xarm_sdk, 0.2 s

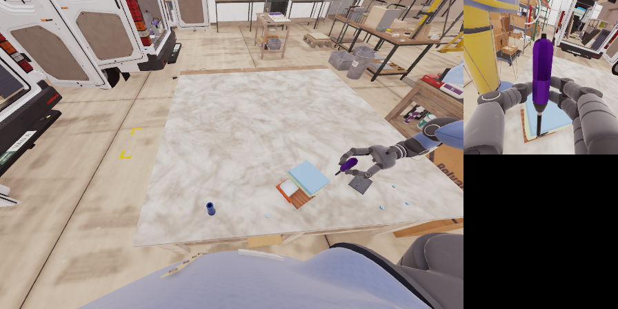R 486 -558 367, -6 92 -38, 97 14 19, 23, tips 0 -23 176, 15 22 178, -15 23 177. Base. Head -4 51. Camera 129 -17 949, 62 -4 -78, -7 -100 -1
arm.set_servo_cartesian([486.0, -558.3, 367.1, 153.7, -65.0, 122.5])
arm.set_gripper_position(130)
arm.move_thumb(0.0, -23.0, 176.2)
arm.move_index(15.2, 22.4, 177.5)
arm.move_middle(-15.2, 23.2, 177.1)
base.move(0.0, 0.0, 0.0)
head.move(-3.8, 51.3)

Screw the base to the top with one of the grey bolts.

arm.set_servo_cartesian([482.7, -508.4, 384.9, 157.0, -72.8, 123.0])
arm.set_gripper_position(47)
arm.move_thumb(0.0, 5.2, 163.8)
arm.move_index(15.2, -0.4, 168.6)
arm.move_middle(-15.2, 0.8, 168.2)
base.move(0.0, -0.1, 0.0)
